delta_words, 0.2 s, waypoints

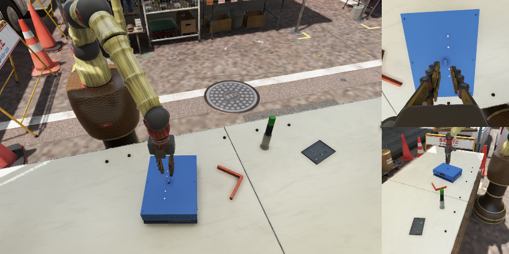R -127 781 554, 1 100 -1, -100 1 2, 24. Base. Camera 961, -3 70 71, 100 4 0

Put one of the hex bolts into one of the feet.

R right 0 tipaway 0 B500511500
